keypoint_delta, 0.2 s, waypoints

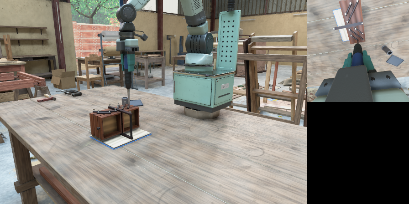R -112 109 986, 0 100 0, -72 0 70, 31. Camera 389, 0 26 97, 100 1 0

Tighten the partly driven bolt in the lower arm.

R500496501478499521522499478
